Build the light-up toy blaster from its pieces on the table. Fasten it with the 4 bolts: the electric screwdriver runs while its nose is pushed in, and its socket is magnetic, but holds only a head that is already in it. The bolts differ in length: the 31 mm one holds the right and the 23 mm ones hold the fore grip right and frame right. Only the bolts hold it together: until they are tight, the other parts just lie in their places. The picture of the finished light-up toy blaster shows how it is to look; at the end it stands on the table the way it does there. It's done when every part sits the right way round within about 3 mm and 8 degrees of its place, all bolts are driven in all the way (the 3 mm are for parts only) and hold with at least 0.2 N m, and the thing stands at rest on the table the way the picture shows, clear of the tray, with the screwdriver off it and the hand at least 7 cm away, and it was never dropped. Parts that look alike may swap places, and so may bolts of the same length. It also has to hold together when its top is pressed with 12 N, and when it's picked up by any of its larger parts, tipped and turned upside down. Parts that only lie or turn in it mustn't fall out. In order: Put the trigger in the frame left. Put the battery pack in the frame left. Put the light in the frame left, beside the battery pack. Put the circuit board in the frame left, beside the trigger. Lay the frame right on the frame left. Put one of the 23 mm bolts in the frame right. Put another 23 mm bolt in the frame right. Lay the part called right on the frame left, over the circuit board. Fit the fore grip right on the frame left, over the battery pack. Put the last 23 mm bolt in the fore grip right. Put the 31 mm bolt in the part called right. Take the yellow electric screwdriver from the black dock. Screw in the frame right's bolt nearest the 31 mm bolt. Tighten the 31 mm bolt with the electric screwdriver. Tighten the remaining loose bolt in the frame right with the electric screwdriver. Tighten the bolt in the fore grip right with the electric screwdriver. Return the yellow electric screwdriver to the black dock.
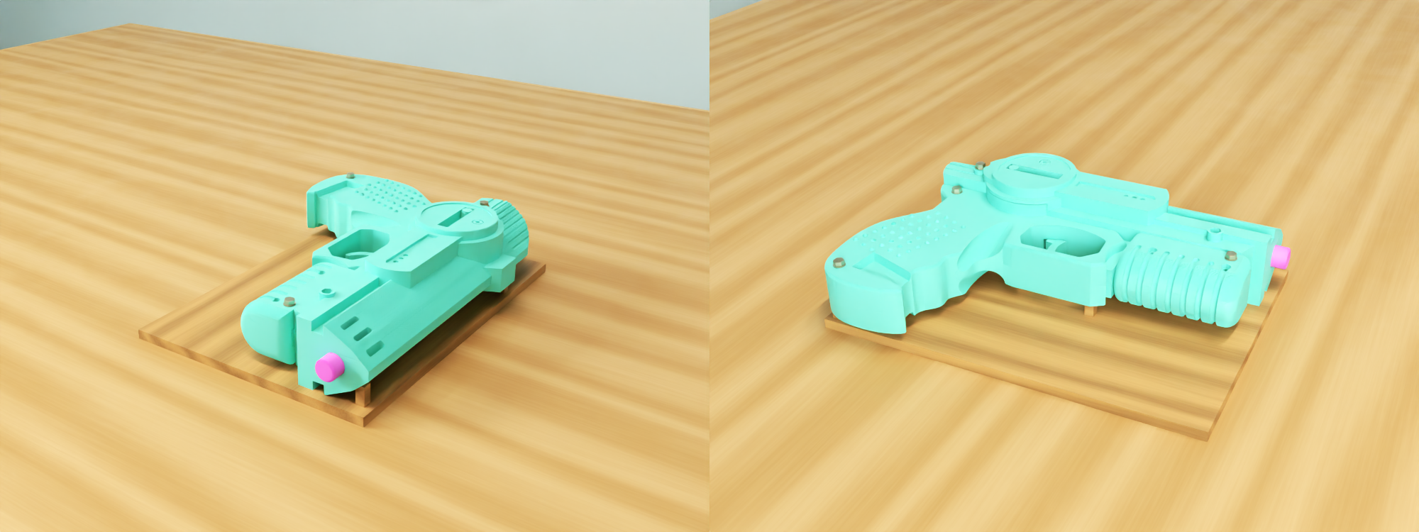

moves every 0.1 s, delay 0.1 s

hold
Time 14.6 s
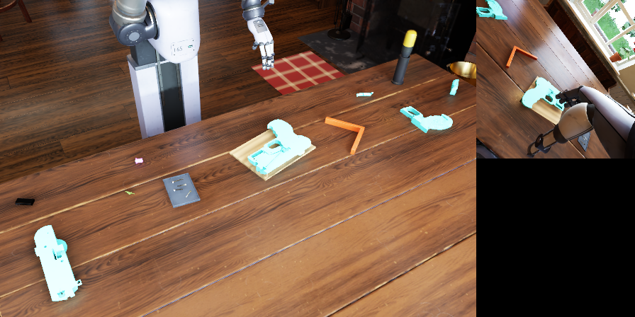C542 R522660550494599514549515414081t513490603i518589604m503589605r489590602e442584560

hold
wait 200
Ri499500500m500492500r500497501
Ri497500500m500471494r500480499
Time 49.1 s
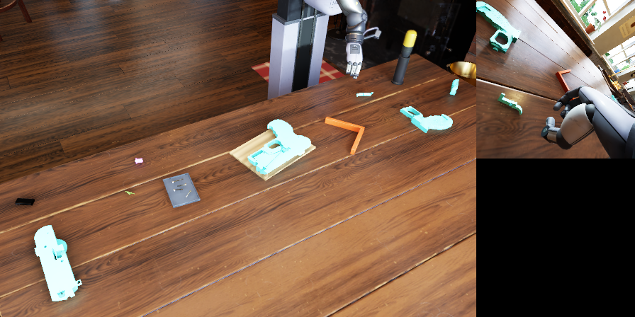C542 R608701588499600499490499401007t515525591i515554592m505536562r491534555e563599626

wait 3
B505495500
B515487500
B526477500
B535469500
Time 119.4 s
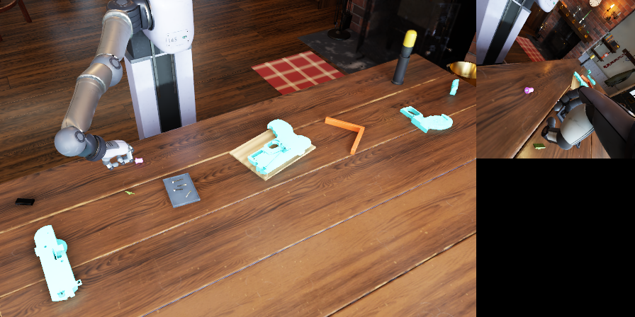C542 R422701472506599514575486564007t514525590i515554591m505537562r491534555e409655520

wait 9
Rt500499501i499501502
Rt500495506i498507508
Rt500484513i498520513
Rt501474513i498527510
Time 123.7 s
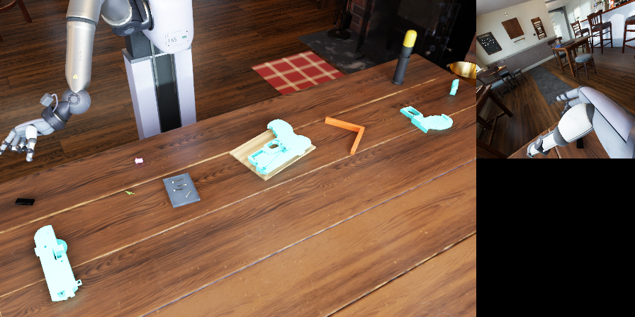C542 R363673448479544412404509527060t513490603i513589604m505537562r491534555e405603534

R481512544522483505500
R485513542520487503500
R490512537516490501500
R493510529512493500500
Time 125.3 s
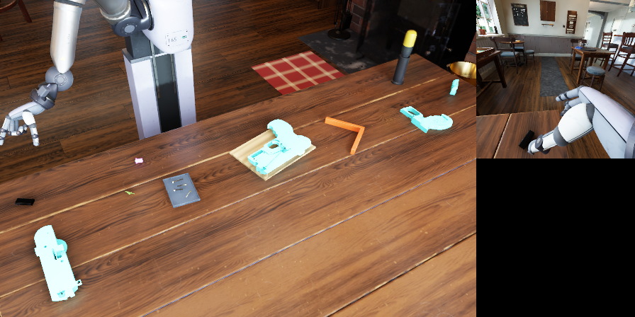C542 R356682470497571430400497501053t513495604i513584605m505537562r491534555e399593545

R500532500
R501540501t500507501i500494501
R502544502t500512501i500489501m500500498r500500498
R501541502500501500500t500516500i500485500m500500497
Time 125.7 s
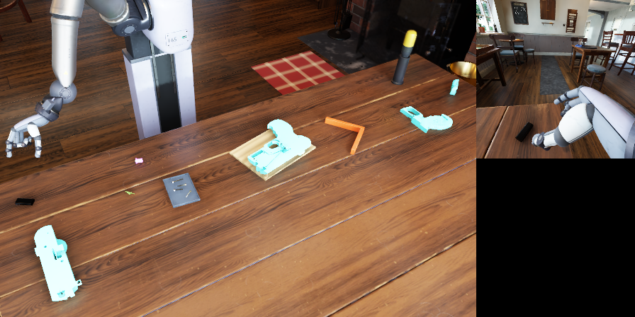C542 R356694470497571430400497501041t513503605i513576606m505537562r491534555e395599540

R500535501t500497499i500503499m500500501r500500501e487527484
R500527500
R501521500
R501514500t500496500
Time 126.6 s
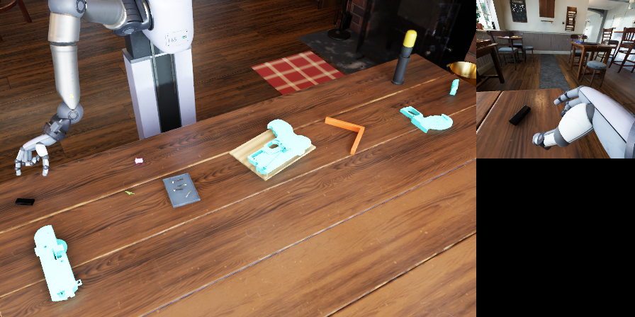C542 R356709470497571430400497502042t513502604i513576605m505537562r491534556e389612532

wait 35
R500499498
R501501489
R501502479500501500500
R500505471500502500500e509516489
R500506468500503500500
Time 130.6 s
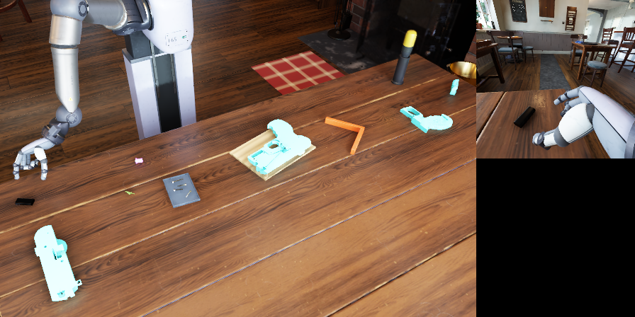C542 R356710466496571430400497503042t513502604i513576605m505537562r491534556e391613530

R499508472500503500500
R500508478
R500509486500501500500e502516493
R500509492
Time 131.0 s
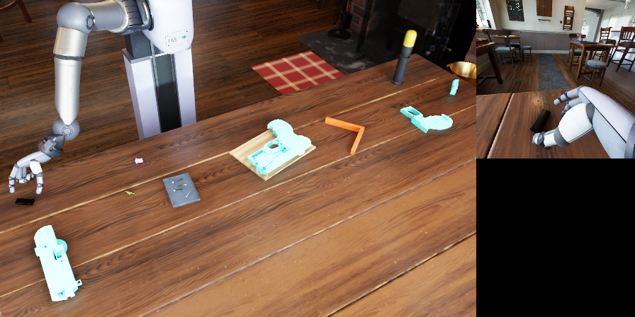C542 R355713456494572431400497506042t513502604i513576605m505537563r491534556e395620526

R500509497
R500507500
hold
R500501501
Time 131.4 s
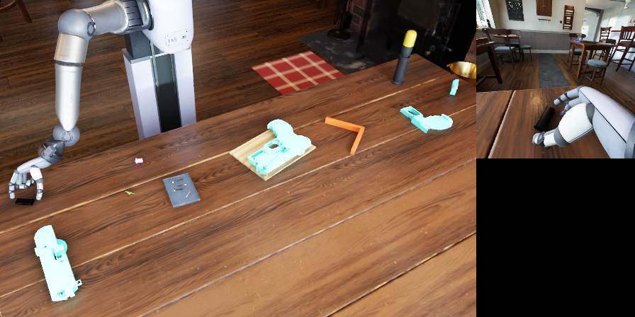C542 R355716454494572431400497506042t513502604i513576605m505537563r491534556e395624525

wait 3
R501499501
hold
hold
R500500501
R500501501
hold
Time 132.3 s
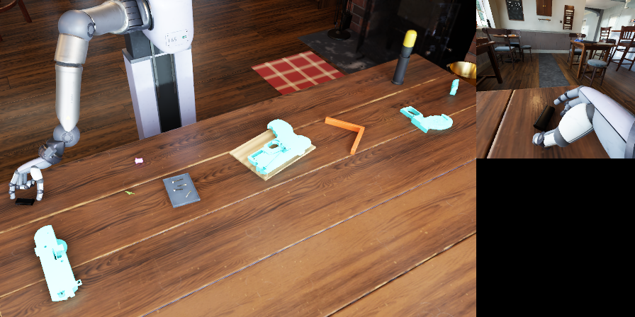C542 R355717454494572431400497506042t513502604i513576605m505537562r491534556e395625524

R501501501
R501501501
R501502501
hold
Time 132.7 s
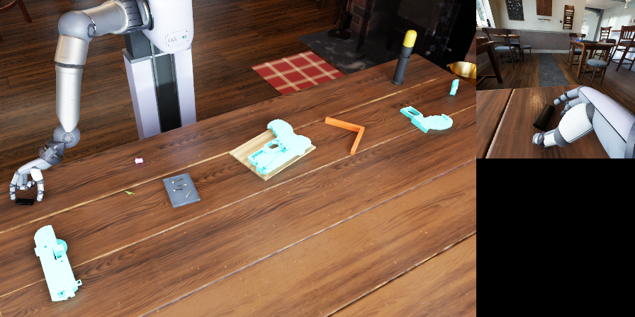C542 R355717454494572431400497506042t513502604i513576605m505537563r491534556e395625524

R500502501
hold
R501499501
hold
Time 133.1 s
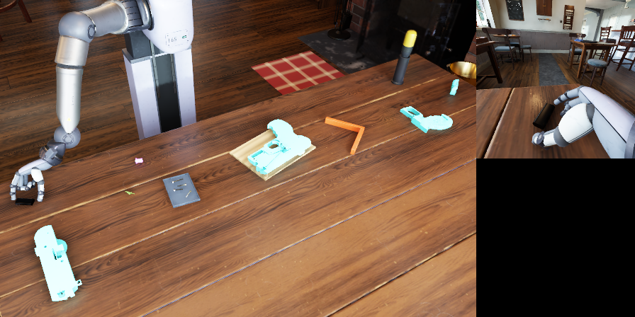C542 R355718455494572430400497506042t514502604i513576605m505537563r491534556e395626524

Rt498500500i499500500
hold
R500499500
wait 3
Ri500498500
Rt500502500i501496500
Rt500507500i501492500m500500498r500500498
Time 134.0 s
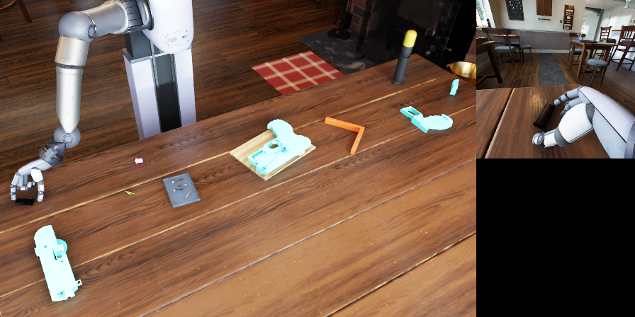C542 R355718454494572431400498506042t513502604i512575605m505537562r491534556e395626524

Rt500512500i500489500m500500497
Rt499500500i499500500m500500501r500500501
Rt499500500m500500502r500500501
Ri500501500
Rt499508500i500490500
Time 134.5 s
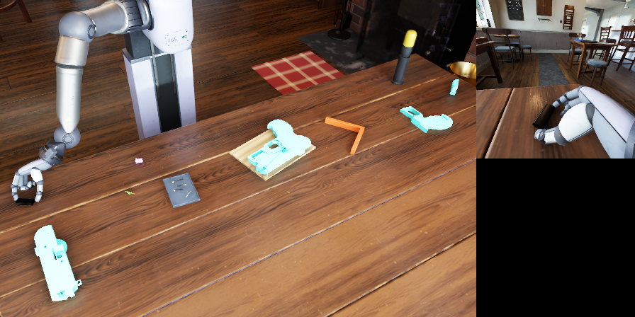C542 R355718454494572430400497506034t513507605i512570605m505537562r491534555e395626524

Rt499511500i500489500
Rt499511500i500495500
Rt499502500m500500499
Rt500505499i501493499m500500498r500500498
Rt500508498i501489498m500500497
Rt500508499m500500497r500500497
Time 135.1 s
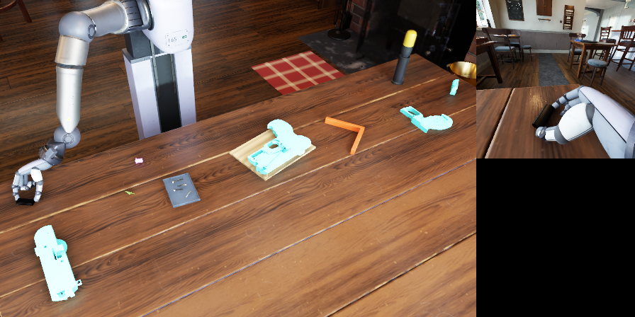C542 R355718454494572430400497506027t513511605i513565605m505537561r491534554e395626524

Rt500511499i501489499m500500497
Rm500500497r500500498e545509491
Rr500500498
Rm500500497r500500498
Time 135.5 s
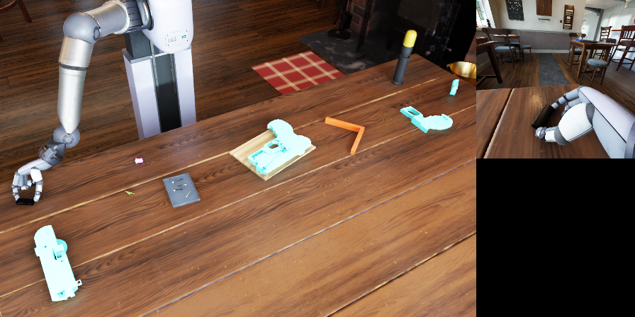C542 R355718455494572430400497506027t514511605i513563606m505537557r491534551e398626523

R501499500500501500500r500500498
Rm500500498r500501498
Ri500490498m500500498r500501498
hold
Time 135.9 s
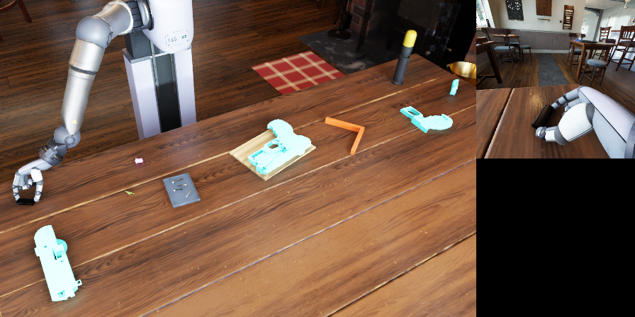C542 R355718454494572431400497506027t513511605i513564606m505537555r491534549e406628522

Rm500501498r500501499
Rr500501499
Rr500501499
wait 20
R501499501
R501490501
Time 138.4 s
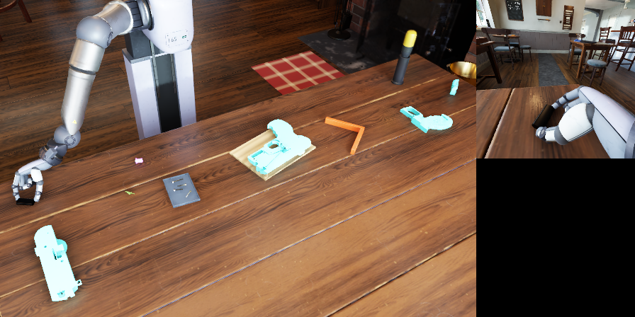C542 R355718454494572431400497506027t513511605i513564605m505538552r491536547e406628522

R501479501
R501464500498501499500e503473509
R501455501496503498500
R502456499492507496500
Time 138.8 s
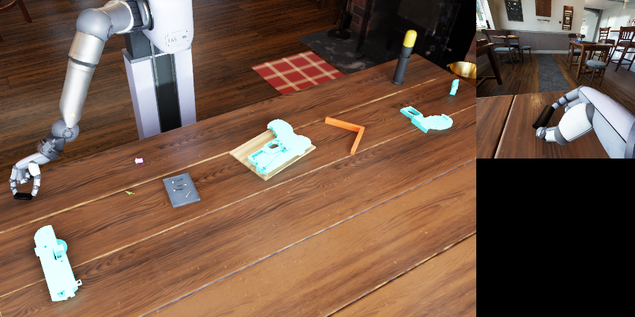C542 R356710454494571430400498507027t513511605i512564605m505538552r491536547e407623523

R502463498489510494500e501477510
R503474496486512492500
R502482495485513491500
R503488495484513491500
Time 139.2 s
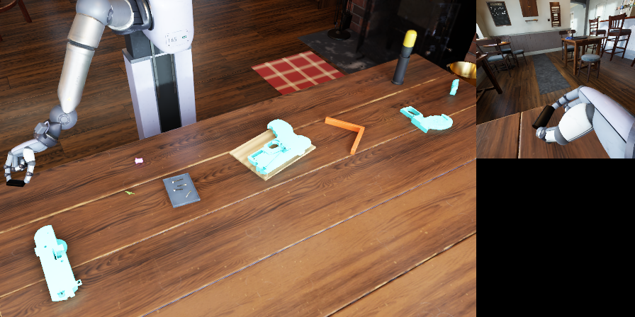C542 R356697453490562422402508519027t513511605i512564605m505538552r491536547e408614527

R504489495484513491500
R505490496484513491500
R504490496484513491500
R504491497484513492500e495500500
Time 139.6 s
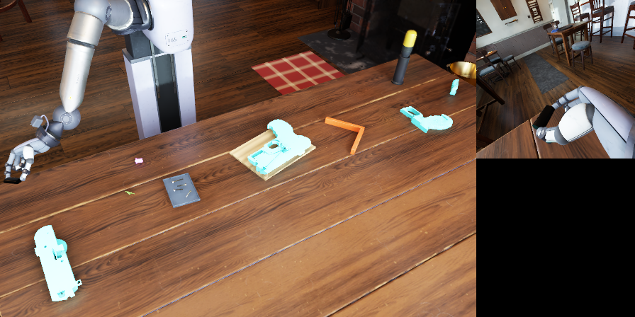C542 R357693451483547413408523531027t513511605i512564605m505538552r491536547e407613528

R504492498484512492500
R504492499484512491500
R504492500484512491500
R505491500484512491500
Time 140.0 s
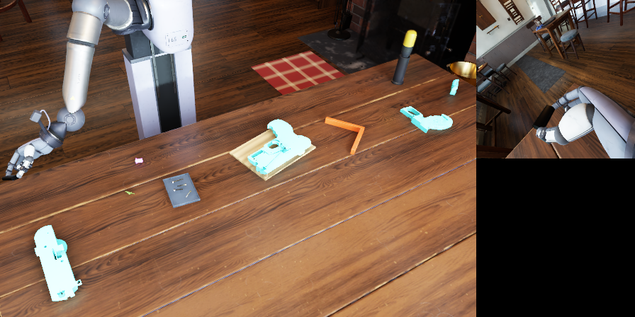C542 R357690450473532409417540538027t513511605i512564605m505538552r491536547e406613528

R505492500484512491500
R505492500484512491500
R504493501484512491500
R504494501484512491500e497502500
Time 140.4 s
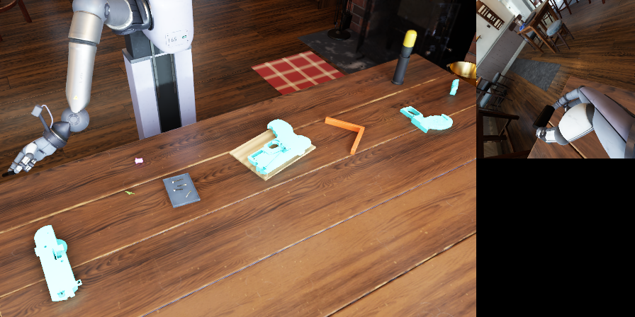C542 R358687449462517409428557541027t513511605i512564605m505538552r491536547e406612528

R504495502484512491500
R505495502484512491500
R506495502484512491500
R506495503484512492500
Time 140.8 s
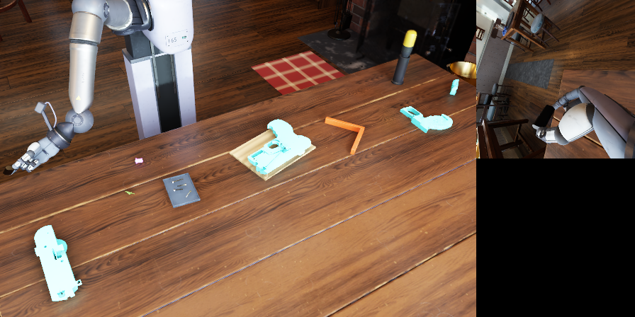C542 R359685450450505414442572538027t513511605i512564605m505538552r491536547e406613528

R506496504484512492500
R505496504484512491500
R505496504484512491500e499501499
R506496504484512491500
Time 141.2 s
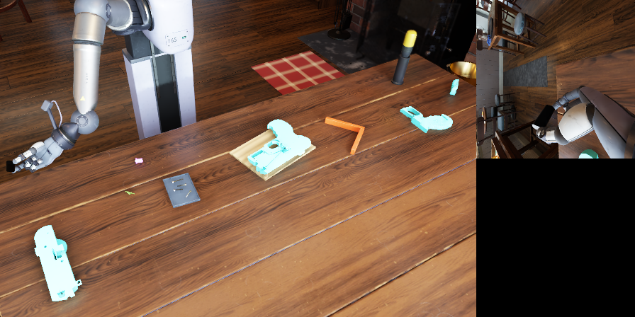C542 R361684451438494422455584530027t513511605i512564605m505538552r491536547e407613527

R506496504484512492500
R507497504483512492500
R508497505483512492500
R508498506483512492500
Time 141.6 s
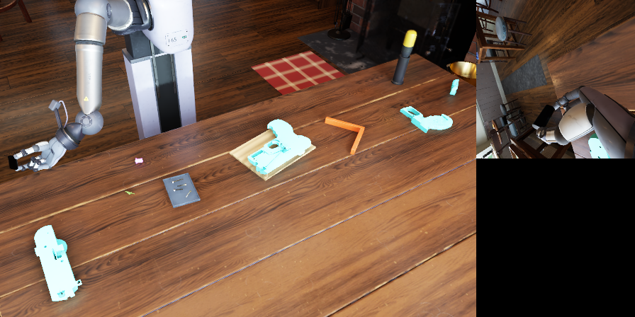C542 R362683453426487434468593517027t513511605i512564605m505538552r491536547e407614527

R508498506484512492500e500502499
R508499506484512492500
R508499506484512492500
R508500506484512492500
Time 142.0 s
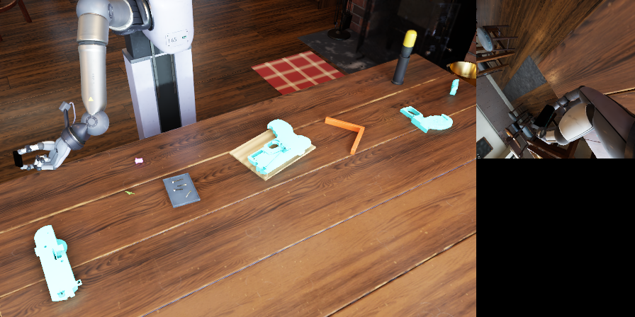C542 R365683455415483449479598502027t513511605i512564605m505538552r491536547e408614527

R507499506485511492500
R506499505487509494500
R505499504490507495500
R503499503494505497500
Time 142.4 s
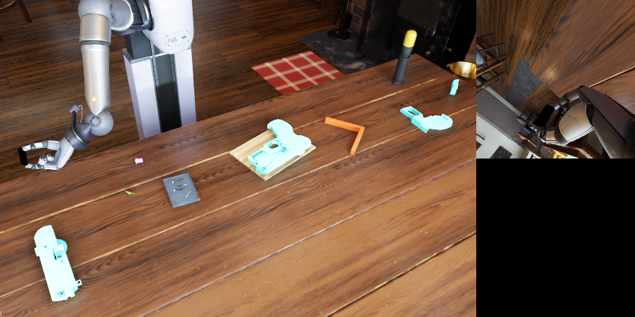C542 R367683458408483464487598487027t513511605i512564605m505538552r491536547e410614527

hold
hold
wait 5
Ri502489498
B502505500
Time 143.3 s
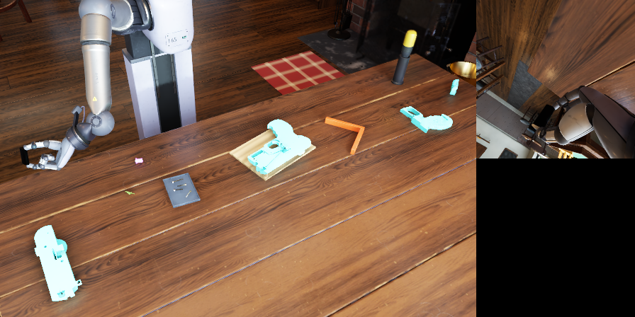C542 R367683458407484467489598484027t513511605i512564605m505538552r491536547e410615527

B505513500
B508523500
B511531500
B515539500
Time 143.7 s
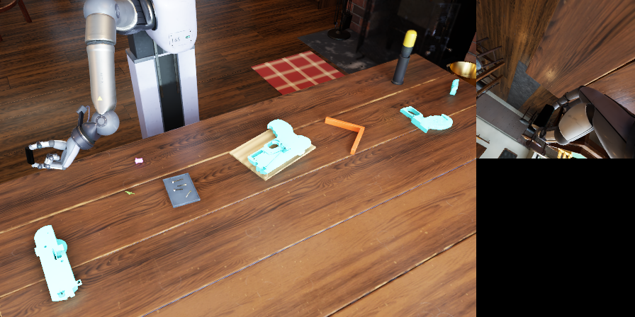C542 R372683459407484467489598484027t513511605i513564605m505538552r491536547e415614528

B517546500
B519552500
B521557500
B523561499
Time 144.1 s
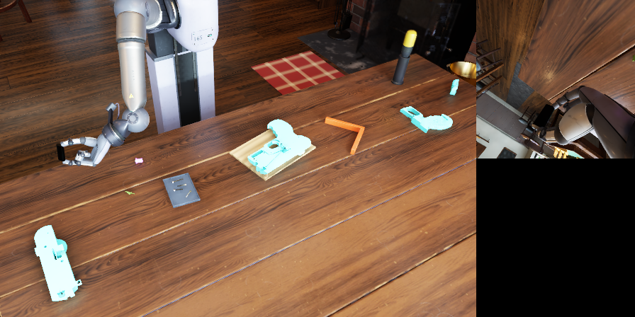C542 R393683462407484467489598484027t513511605i513564605m505538552r491536547e435614531

B523564499
B524565500
B524566500
B524565500
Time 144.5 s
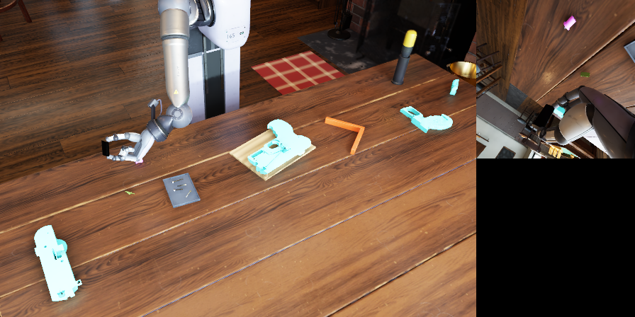C542 R421683467407484468489598484027t513511605i513564605m505538552r491536547e464615536

B523562500
B522558500
B520554500
B518549500
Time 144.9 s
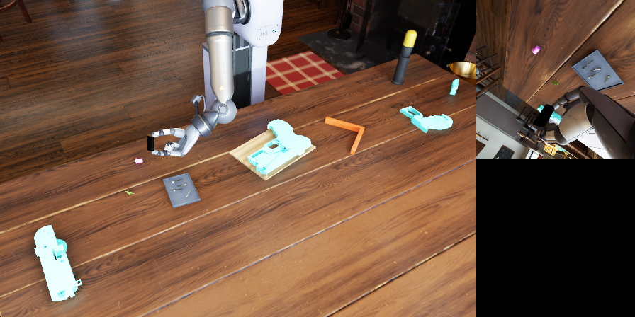C542 R450683472407484468489598484027t513511605i513564605m505538552r491536547e492615540

Rt502511498 B515542500
B512534500
B509526500
Rt500511499 B507517500
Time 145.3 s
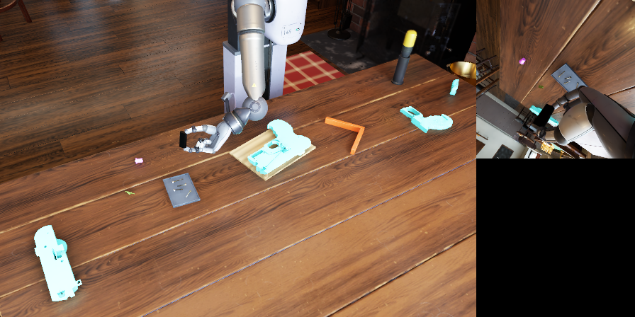C542 R469683475407484468489598484027t514511604i513564605m505538552r491536547e512615544

B503508500
hold
hold
hold
